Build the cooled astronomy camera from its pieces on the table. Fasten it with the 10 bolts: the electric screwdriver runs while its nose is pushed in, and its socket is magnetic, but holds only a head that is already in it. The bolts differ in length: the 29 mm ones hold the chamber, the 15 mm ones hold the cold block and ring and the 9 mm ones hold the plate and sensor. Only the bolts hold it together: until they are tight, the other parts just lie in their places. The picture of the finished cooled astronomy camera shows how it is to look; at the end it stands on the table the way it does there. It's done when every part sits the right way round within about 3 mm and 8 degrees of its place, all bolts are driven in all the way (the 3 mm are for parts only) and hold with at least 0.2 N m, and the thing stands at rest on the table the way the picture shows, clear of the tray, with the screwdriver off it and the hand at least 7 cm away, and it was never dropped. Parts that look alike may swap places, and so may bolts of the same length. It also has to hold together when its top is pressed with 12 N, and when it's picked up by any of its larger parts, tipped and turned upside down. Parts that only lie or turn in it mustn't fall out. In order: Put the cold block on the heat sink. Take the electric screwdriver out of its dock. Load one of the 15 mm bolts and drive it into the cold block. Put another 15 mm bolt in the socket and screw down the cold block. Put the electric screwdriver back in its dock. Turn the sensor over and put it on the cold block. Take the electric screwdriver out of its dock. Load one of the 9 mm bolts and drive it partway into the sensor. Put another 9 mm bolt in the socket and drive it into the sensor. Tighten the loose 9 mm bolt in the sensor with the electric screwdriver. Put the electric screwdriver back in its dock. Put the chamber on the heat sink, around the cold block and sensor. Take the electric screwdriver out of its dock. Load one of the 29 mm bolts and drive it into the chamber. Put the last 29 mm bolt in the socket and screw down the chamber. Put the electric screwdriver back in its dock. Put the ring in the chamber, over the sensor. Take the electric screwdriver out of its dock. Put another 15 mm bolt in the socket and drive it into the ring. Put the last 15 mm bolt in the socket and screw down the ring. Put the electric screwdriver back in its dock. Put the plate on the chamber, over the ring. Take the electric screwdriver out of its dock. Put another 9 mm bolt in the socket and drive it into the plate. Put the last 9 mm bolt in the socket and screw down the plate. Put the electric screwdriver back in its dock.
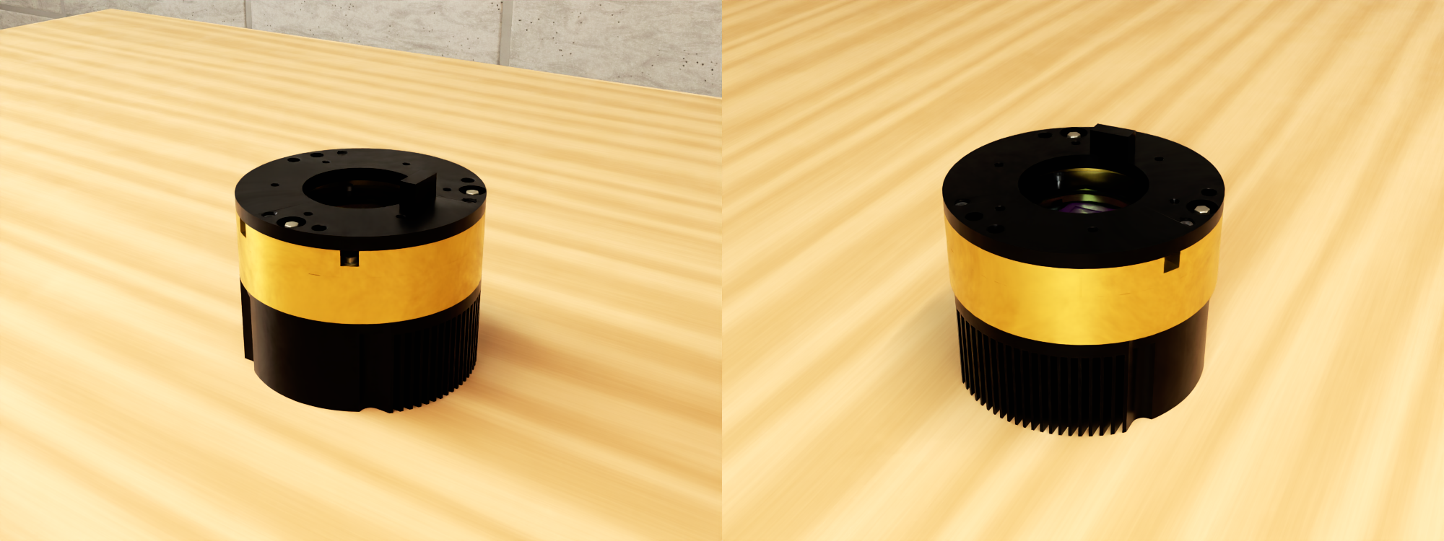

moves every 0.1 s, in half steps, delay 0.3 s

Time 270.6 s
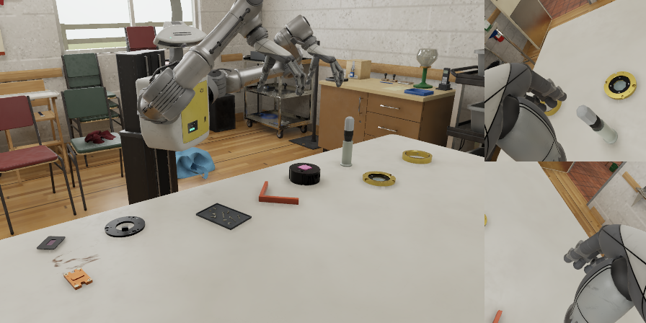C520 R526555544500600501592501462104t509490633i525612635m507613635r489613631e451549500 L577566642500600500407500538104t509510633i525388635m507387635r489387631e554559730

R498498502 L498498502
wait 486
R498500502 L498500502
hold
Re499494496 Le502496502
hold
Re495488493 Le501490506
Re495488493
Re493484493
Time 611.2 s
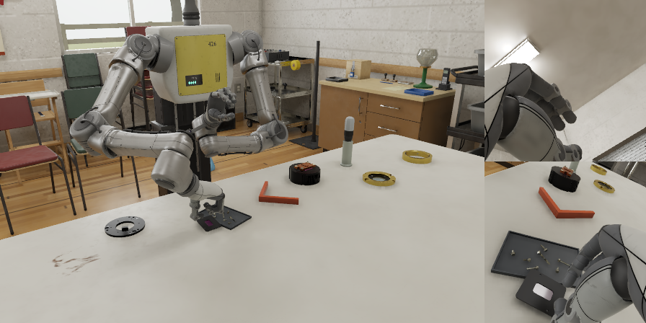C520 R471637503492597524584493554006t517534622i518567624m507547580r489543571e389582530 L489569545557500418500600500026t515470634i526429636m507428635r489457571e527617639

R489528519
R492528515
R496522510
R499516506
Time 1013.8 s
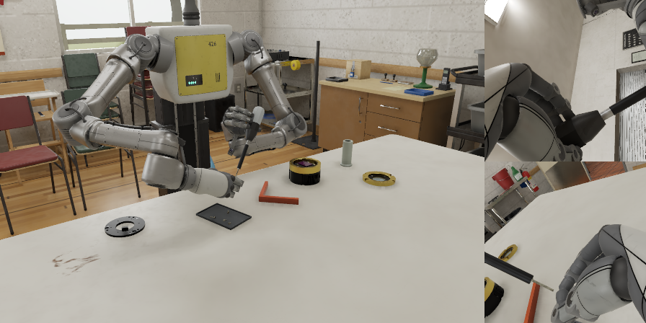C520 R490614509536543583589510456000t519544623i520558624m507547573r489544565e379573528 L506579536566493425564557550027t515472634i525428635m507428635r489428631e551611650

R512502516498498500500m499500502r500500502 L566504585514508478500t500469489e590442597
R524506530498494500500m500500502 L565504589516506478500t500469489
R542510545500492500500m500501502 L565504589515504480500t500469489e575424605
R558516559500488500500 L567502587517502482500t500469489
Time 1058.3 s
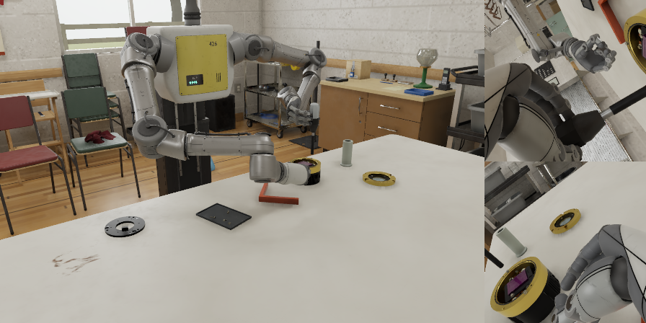C520 R541629564503543590599511492000t518540623i519562624m507547580r489543571e430587535 L562594608570512430571499570027t515471634i525428635m507428634r489428631e581554733

L566474547500490498500t498470490
L573472552500490498500t498470490e507380497
Re506498499 L577474552500490498500t498470489
L581476553498488498500t498470489
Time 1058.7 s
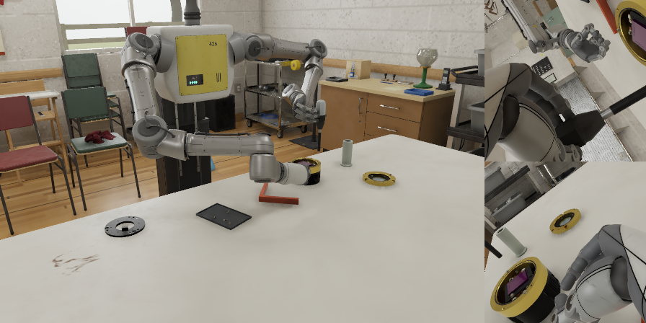C520 R541629564503543590599511492000t518540623i519562624m507547580r489543571e430587536 L572592614573512432568498573027t515471634i525428635m507428634r489428631e581537736

L579480551500488498500t498470490
L574476544501490496500t498470490
L557488537500490498500t498470490
L540496526498492498500t498470489
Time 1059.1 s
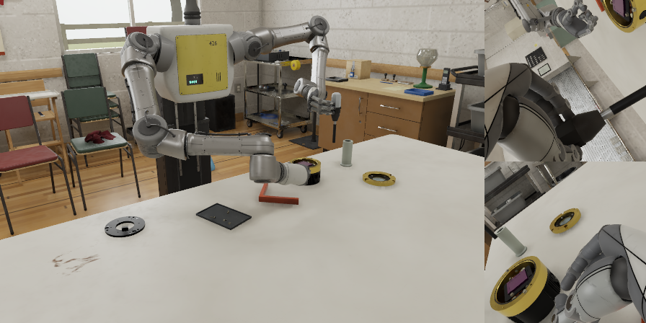C520 R541629564503543590599511492000t518540623i519562624m507547580r489543571e430587535 L590587625577511438563497578027t515471634i525428635m507428634r489428631e581512732

L520504515t498470489
L507506507t498470490
Lt498470490
Lt498470490
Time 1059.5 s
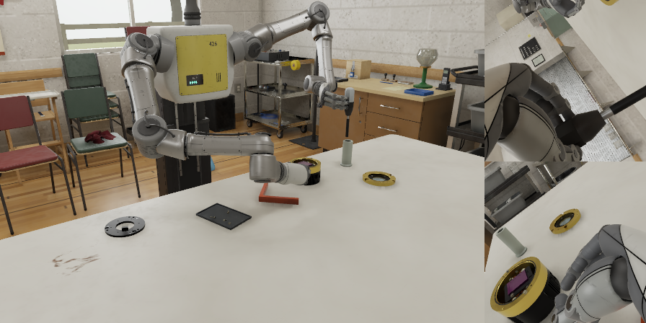C520 R541629564503543590599511492000t518540623i519562624m507547580r489543571e430587535 L601585632580510441559497581027t515471634i525428635m507428634r489428631e580506730

Lt498470489
Lt498470489
Lt498470490
Lt498470490
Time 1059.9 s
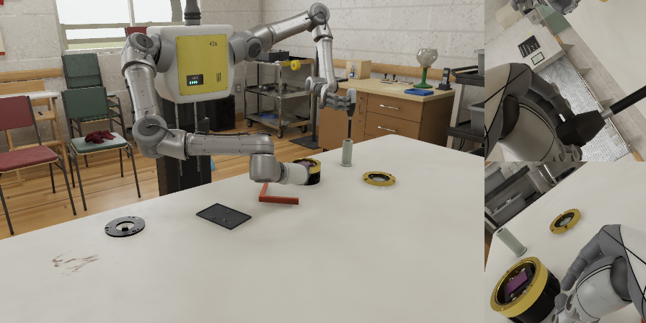C520 R541629564503543590599511492000t518540623i519562624m507547580r489543571e430587535 L602586633581510442559497581027t515471634i525428635m507428634r489428631e581507730

Lt498470490
Lt498470489
Lt498470489
Lt498470490
Lt498470490
Lt498470490
Lt498470490
Lt498470489
Lt498470489
Lt498470490
Lt498470490
Lt498470490
Lt498470489
Lt498470489
Lt498470490
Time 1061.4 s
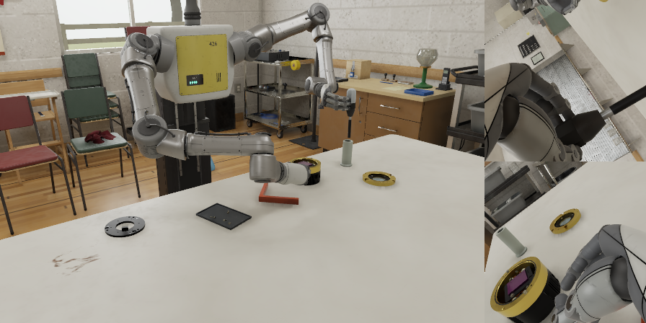C520 R541629564503543590599511492000t518540623i519562624m507547580r489543571e430587535 L602586633581510442559497581027t515471634i525428635m507428634r489428631e581507730

Lt498470490
Lt498470490
Lt498470489
Lt498470489
Lt498470490
Lt498470490
Lt498470490
Lt498470489
Lt498470489
L498498502t498470490
L498502502502500502500t498470490
L498508502t498470490
L498518502500500502500t498470489
L498532502500500502500t498470489
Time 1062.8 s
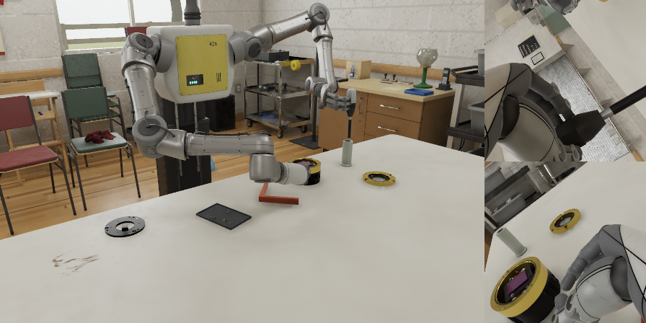C520 R541629564503543590599511492000t518540623i519562624m507547580r489543571e430587535 L602587633581511442559497581027t515471634i525428635m507428634r489428631e581507730

L496548501t498470490
L496558501t498470490
L495562503t498470490
L497558504t498470489
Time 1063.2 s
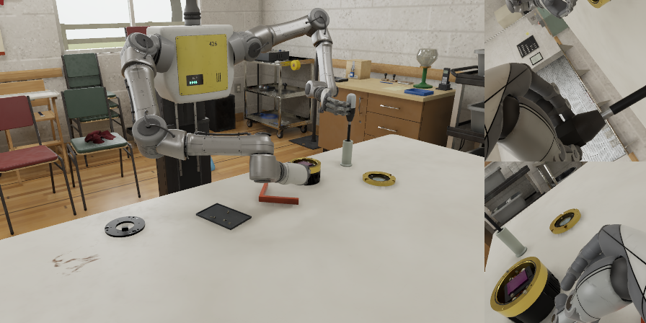C520 R541629564503543590599511492000t518540623i519562624m507547580r489543571e430587535 L602594633581512442559497581027t515471634i525428635m507428634r489428631e581516733

L498548502t498470489
L498536500t498470490
L498524502t498470490
L497516504t498470490
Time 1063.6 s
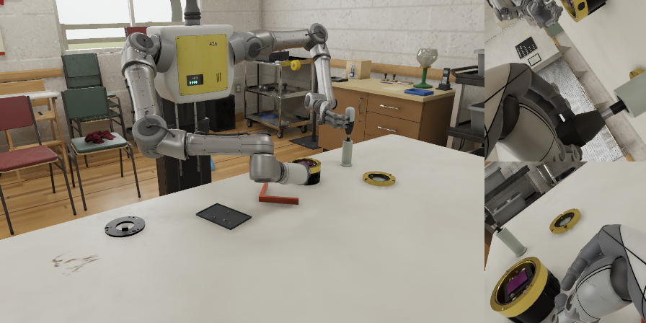C520 R541629564503543590599511492000t518540623i519562624m507547580r489543571e430587535 L602606633581512442559497581027t515471634i525428635m507428634r489428631e581529736

L498508502t498470490
L496504499t498470489
Lt498470489
Lt498470489
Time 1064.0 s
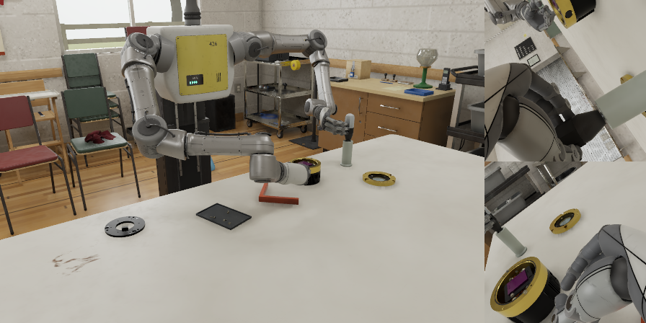C520 R541629564503543590599511492000t518540623i519562624m507547580r489543571e430587535 L602612633581512442559497581027t515471634i525428635m507428634r489428631e580536737

L498496502t498470490
Lt498470490
Lt498470490
Lt498470489
Lt498470489
L496500499t498470489
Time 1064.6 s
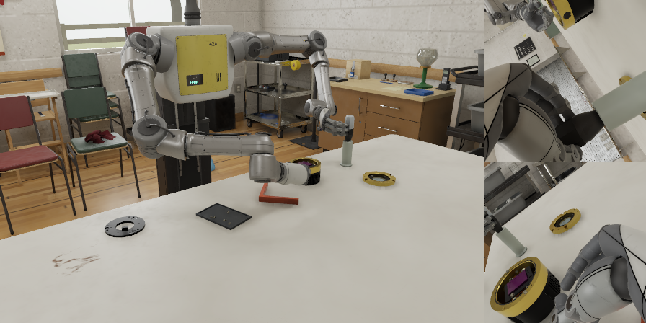C520 R541629564503543590599511492000t518540623i519562624m507547580r489543571e430587535 L602612633581512442559497581027t515471634i525428635m507428634r489428631e580537737

L496504499t498470490
L498506502t498470490
L498506502t498480494i499510497m500505498r500503499
Lt499495499i500503500m500501500r500501500
Lt500501500i500499500m500499500r500499500
hold
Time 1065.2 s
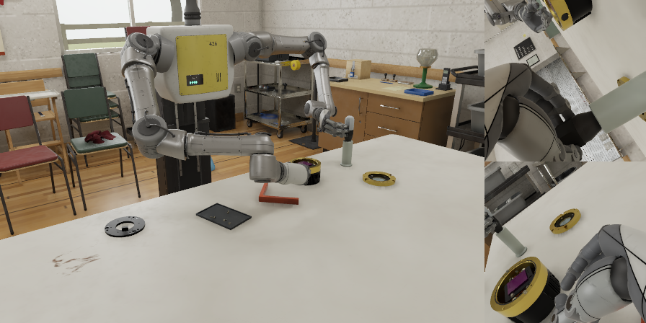C520 R541629564503543590599511492000t518540623i519562624m507547580r489543571e430587535 L602614633581512442559497581027t515471634i525428635m507428634r489428631e580539737

Lt500501500m500499500r500499500
Li500499500r500499500
Lt500503500i500497500m500496500r500496500
Lt499508499i500492500m500492500r500493500
Lt498510499i500489500m500490500r500490500
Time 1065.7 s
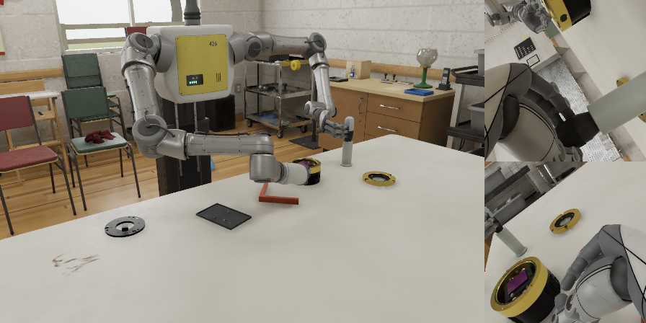C520 R541629564503543590599511492000t518540623i519562624m507547580r489543571e430587535 L602614633581512442559497581032t515473634i525425635m507426635r489426631e580539737

Lm499492500r500491500
Li500496500
hold
hold
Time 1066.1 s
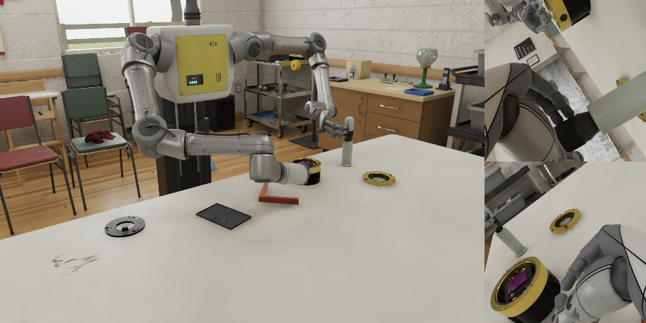C520 R541629564503543590599511492000t518540623i519562624m507547580r489543571e430587535 L602614633581512442559497581049t513481634i525416635m507417635r489418631e580539737

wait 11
Lt500501500i499499500m500499500r500499500
L493498503t500502500i499498500m500498500r500498500
L489498504i500499500m500499500r500499500
L480498511t499503500i500497500m500497500r500497500
L473498516t500501500i500499500m500499500r500499500
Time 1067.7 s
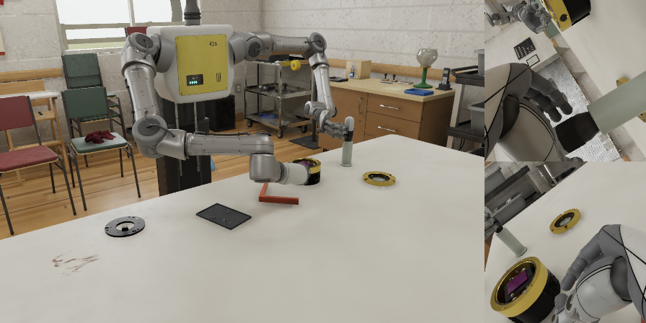C520 R541629564503543590599511492000t518540623i519562624m507547580r489543571e430587535 L602614633581512442559497581054t513484633i525414635m506414635r489413631e580539737

L466498523t500502500i500498500m500498500r500497500
L462498526
L462498526
L468496521
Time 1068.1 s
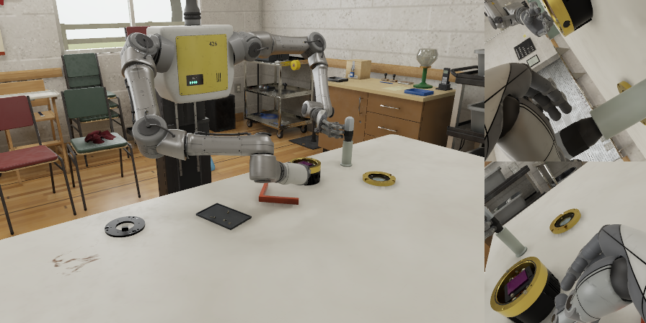C520 R541629564503543590599511492000t518540623i519562624m507547580r489543571e430587535 L599614635581513442559497581059t513487633i525411635m506411635r489411631e579538738

L475498516
L482498511
L489498506
hold
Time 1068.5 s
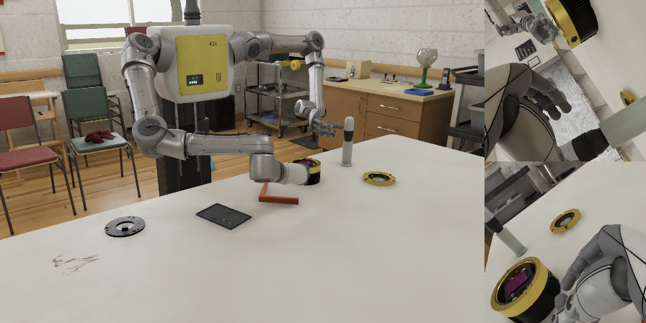C520 R541629564503543590599511492000t518540623i519562624m507547580r489543571e430587535 L591614641581513442559497581061t512488633i525411635m506411635r489410631e578536740

hold
hold
hold
hold
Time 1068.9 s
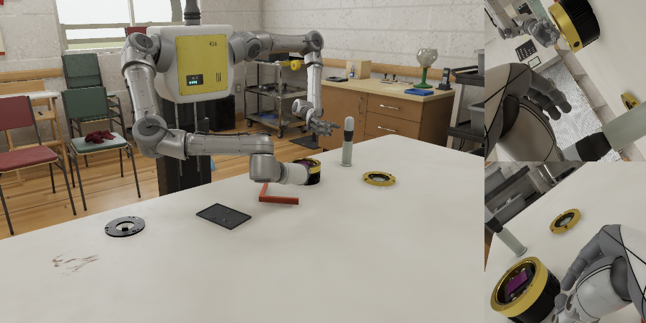C520 R541629564503543590599511492000t518540623i519562624m507547580r489543571e430587535 L589614642581512442559497581061t512488633i525411635m506411635r489409631e578536741

Lt500502501i500497500
Lt498512501i500484497m500491499r500497500
Lt496528497i500466489m500474494r500483497
Lt494541487i500458482m500458485r500469492
Lt496537483i500464480m500461482r500459484
Lt497525485i500479486r500465482
Lm500488492r500479486
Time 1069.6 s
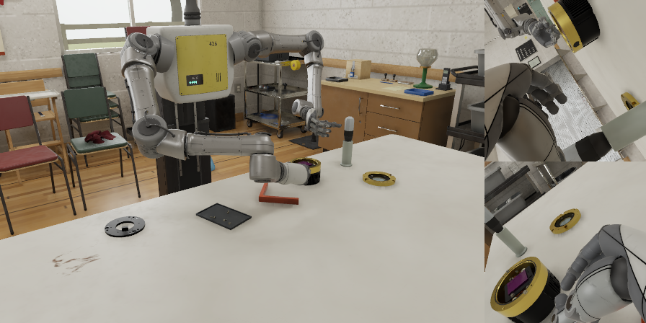C520 R541629564503543590599511492000t518540623i519562624m507547580r489543571e430587535 L589614642581512442559497581104t508514631i525379626m506386629r488393628e578536741

Lm500493495r500490491
Li500499499
Lt500502497
hold
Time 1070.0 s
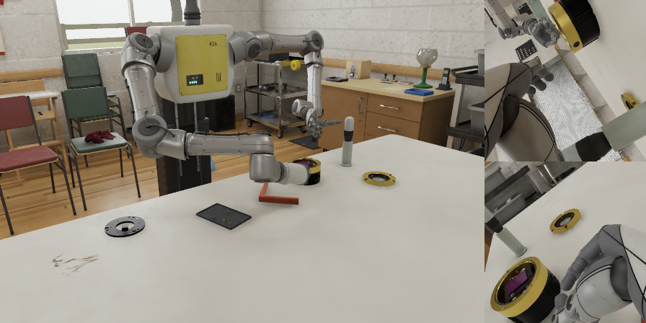C520 R541629564503543590599511492000t518540623i519562624m507547580r489543571e430587535 L589614642581512442559497581104t506537618i525359612m506361615r488360611e578536741

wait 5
Li500501501m500501501r500501502
R493496493 L501488494501498504500t500497502
R486494484 L508474485501494508500t499495504i500503502m500502501r500502502
R477492468 L516456472502490516500t499491506i500505504m500504502
R469490455502500498500 L524440461503486523500t500501500i500500501m500502502r500502502
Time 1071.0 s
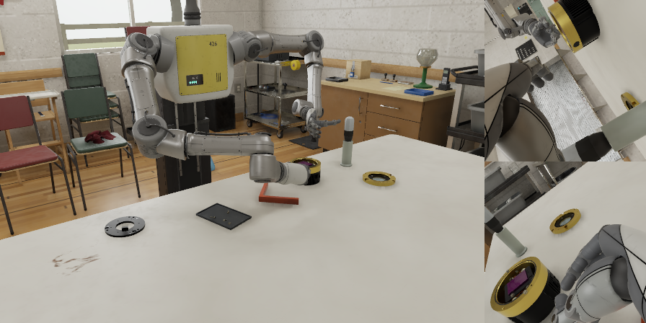C520 R541629564503543590599511492000t518540623i519562624m507547580r489543571e429587535 L589614642581513442559497581104t506539615i525358612m506358613r488357609e578535741

R461486439 L532426450502482529500t500502498i500498499m500499500
R456484432 L535416445501480533500t500503498i500499500m500500501r500501501
R457484437500498500500 L533414440502480537500t500499500m501500500r500502502
R462486446e490480484 L532414438502478539500t500495503i500503502m500502501r500503503
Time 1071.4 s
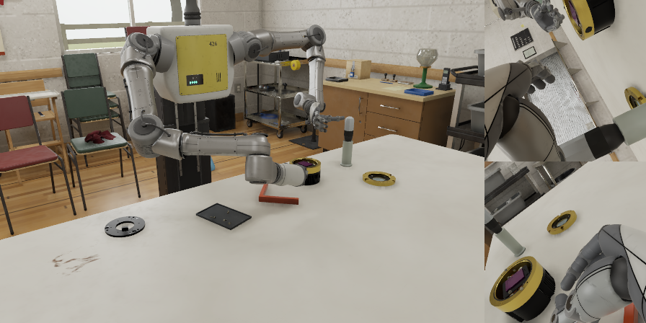C520 R537628558503543590599510492000t518540623i519562624m507547580r489543571e427586534 L593607637582523448553502585104t506533619i525362615m506361615r488359610e579528738

R472488461 L534414438502476541500t499491506i500505503m500503501
R482492473 L534414438503474543500t499488507i500507504m500504502r500503503
R490496488 L533420442502476541500t498485508i500509505m500505503
L530428448500478536500t498489505i500507504m500505503
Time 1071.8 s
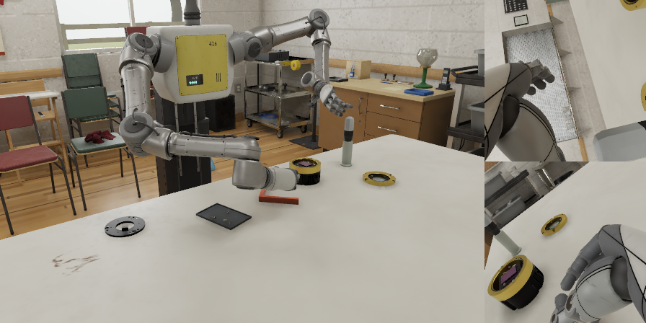C520 R529625544503543590599510492000t518540623i519562624m507547580r489543571e422583531 L601590625580546462536513592104t506535618i525361615m507361615r489361613e581512731

L532434452501478535500t498496502i500502502m500503502r500503502
R498498502 L530438452500478536500t497494502i500503502m500503502e527552482
L528438450500478536500t497495502
L531438444502476541500t498495502i500503502r500502502
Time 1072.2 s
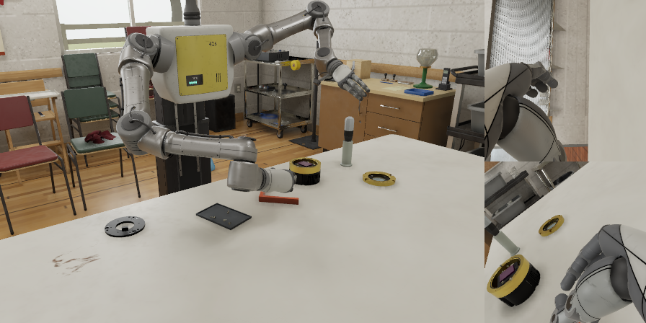C520 R526625541503542590599510492000t518540623i519562624m507547580r489543571e421582530 L609575613568569477514518597104t508520627i525370620m507366618r489364616e582505728

L534438438505470549500t497492503i500504502m500503501
L534446436506470554500t497493502m500502501r500503503
L532458438506474556500t497488504i500506503m500504502r500503502
L531482446505484549500t497494502i500504503m500503503r500504503
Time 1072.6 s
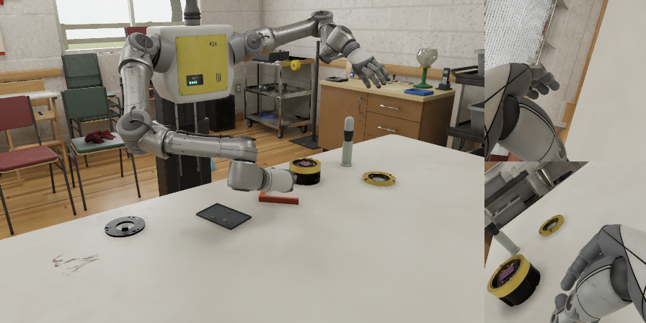C520 R526625541503543590599510492000t518540623i519562624m507547580r489543571e421582530 L616562601544589490488517598104t508515630i525373623m507369620r489367618e591518717

L529508456504502537500t498486501i500510506m500509506
L525538467504520525500t498519492i500497502m500502506r500503503
L524562477502538514500i500494500m500500504
L521580483499546508500t497520493i500494499m500499502r500503502
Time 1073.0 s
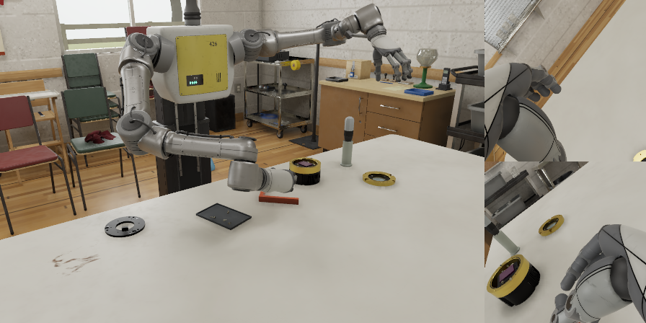C520 R526625541503543590599510492000t518540623i519562624m507547580r489543571e421582530 L622557589508600499470503595104t509505635i525379626m507373623r489371621e598526698

L516594488499546506500
L509602495499544504500t500499500i500502501m500502501r500503501
L502602500498542502500i500501501
L499602506498540502500i500501501m500501501r500501501
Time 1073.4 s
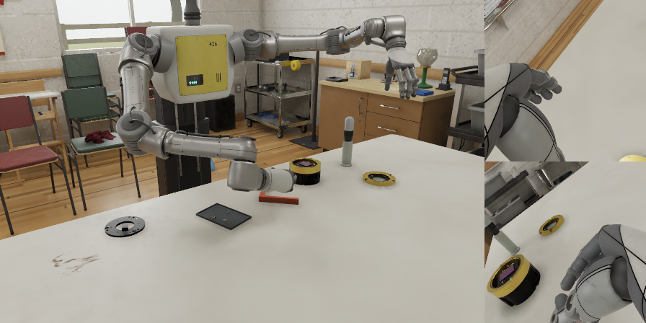C520 R526625541503543590599510492000t518540623i519562624m507547580r489543571e421582530 L627572584496600500497499600104t507522627i525376627m507375628r489374624e599536689

L497598508500538502500m500501500
L495598507500536502500t499494502i500504501m500503501
L493600509500536502500t499489503i500507502m500504501e491548452
L490602511502534502500t499489503
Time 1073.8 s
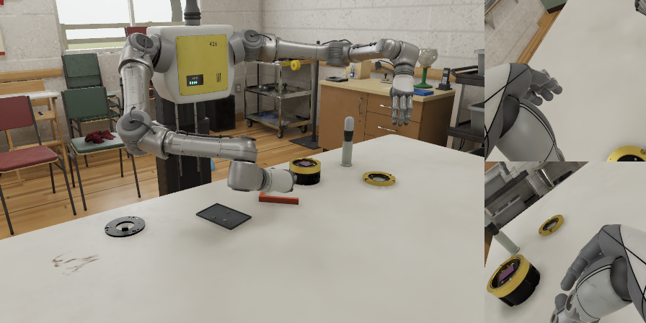C520 R526625541503543590599510492000t518540623i519562624m507547580r489543571e421582530 L628591584494600501525501597104t507521627i525377628m507377629r489376625e599545685

L486600512502532502500t500504498i500497499m500498499
L484596512500528502500m500497499
L486584512500524500500
L488566510500520500500m500499500
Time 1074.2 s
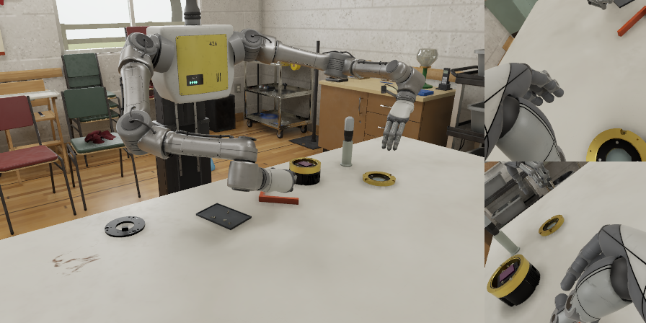C520 R526625541503543590599510492000t518540623i519562624m507547580r489543571e421582530 L627616586491600503552502585104t509511630i525383630m507381630r489376625e596558674

L491544509500514500500
L495524505500508500500
hold
hold
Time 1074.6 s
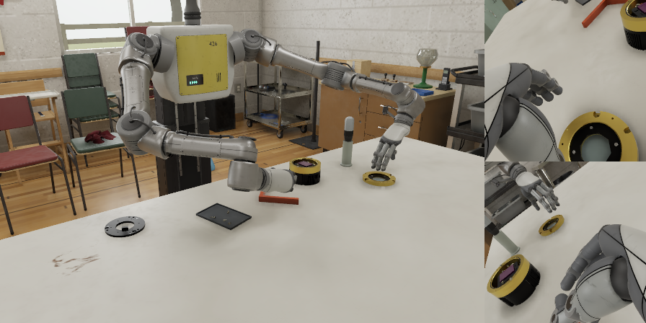C520 R526625541503543590599510492000t518540623i519562624m507547580r489543571e421582530 L625633588490599504566503575104t508520627i525378629m507377629r489376625e593566668

hold
hold
hold
hold
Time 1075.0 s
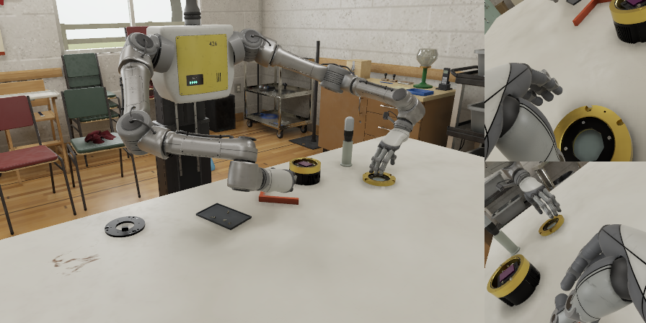C520 R526625541503543590599510492000t518540623i519562624m507547580r489543571e421582530 L625636589490599504567503574104t508520627i525378629m507377629r489376625e593566667

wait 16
L496498501
L491504505
L488510510
L483522516500498500500
L479530517
L482532513e497512506
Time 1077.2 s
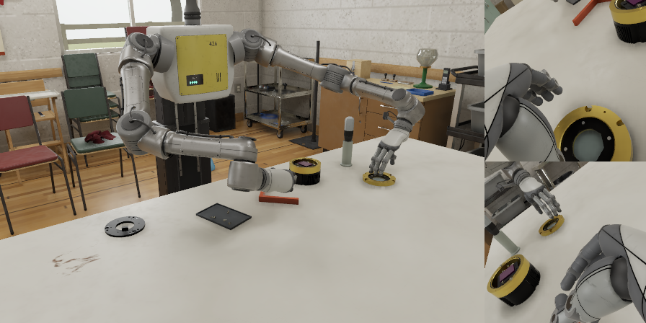C520 R526625541503543590599510492000t518540623i519562624m507547580r489543571e421582530 L624636589491599505567503574104t508520627i525378629m507377629r489376625e593567668

L489528508
L495522505
L495514503
L498506502
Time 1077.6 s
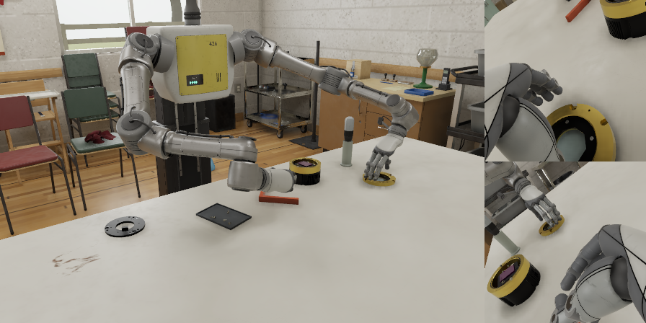C520 R526625541503543590599510492000t518540623i519562624m507547580r489543571e421582530 L621643592490599505567503574104t508520627i525378629m507377629r489376625e592570671

hold
hold
hold
hold
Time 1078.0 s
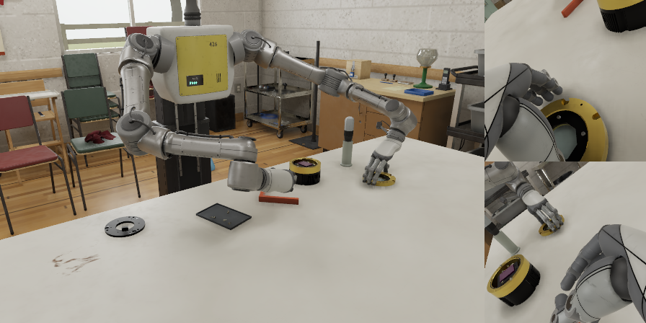C520 R526625541503543590599510492000t518540623i519562624m507547580r489543571e421582530 L621646592490599504567503574104t508520627i525378629m507377629r489376625e592571671

L496498501
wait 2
L498500500
hold
Lt500497502i500501501m500502502r500503502
L496498501t501494504i500505504m500506504r500507504
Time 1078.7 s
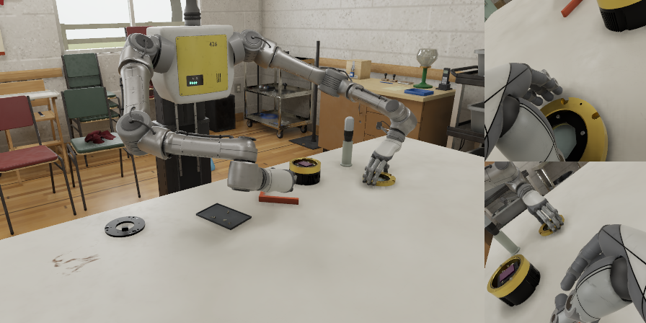C520 R526625541503543590599510492000t518540623i519562624m507547580r489543571e421582530 L621647592490599504567503574104t508520627i525378629m507377629r489376625e592571670

Lt501491505i500508505m500509505r500510506
Lt501493503i500511505m500511504r500511504
Lt500497501i500511504m500512503r500511502
R498498500 Lt499512495i500511502m500513502r500507501
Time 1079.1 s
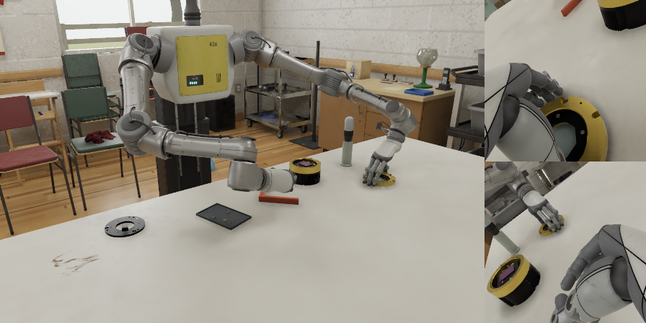C520 R526625541503543590599510492000t518540623i519562624m507547580r489543571e421582530 L621647592490599504567503574104t508517630i525382632m507381632r489382629e592571670

Li500497499m500512501r500498500
hold
Lt499505497m500504501
L499500504t499496501i500511502m500504501r500502501
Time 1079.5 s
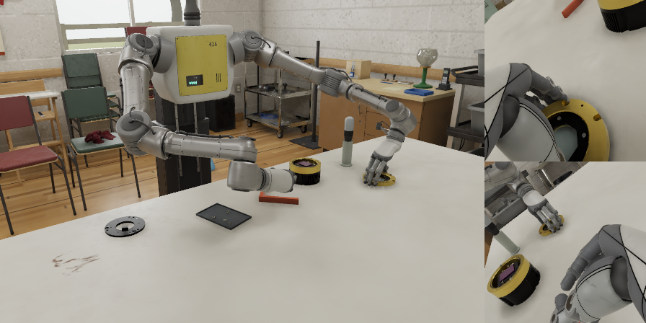C520 R526625540503542590599510492000t518540623i519562624m507547580r489543571e421582530 L620646592490599504567504574104t507524627i525392635m507389634r489390631e592571670

Lt499486506i500518504m499508502r500502501
Lt499477508i499521503m499511501r500504501
Lt498480506r500503501
L499500504t499478505i499522499m500517500
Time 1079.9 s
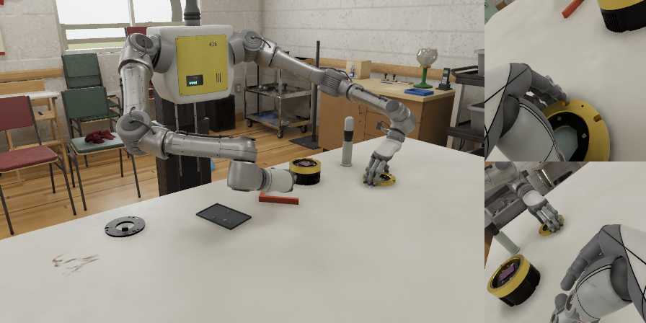C520 R526624541503543590599510492000t518540623i519562624m507547580r489543571e421582530 L620646592490599504567504574104t507526626i525392635m507388634r489387631e592571670

Lt500474504m500517500r500502500
L499500504t499475504i498523500r500501500
L497500504502500498500t499476503m500518500
Lt499478502i497525500m500520500r500503500
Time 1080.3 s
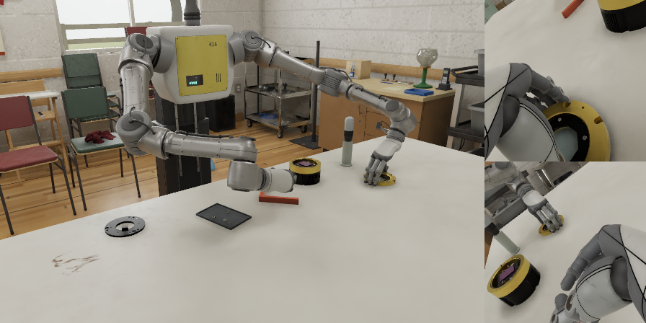C520 R526625541503543590599510492000t518540623i519562624m507547580r489543571e421582530 L620646592490599504567504574104t508518630i526396635m507391635r489390632e592571670

Lt498479502
Lt498480502i498525501e467562481
Lt498481502i498524501r501505501
Lt498481502i497526501
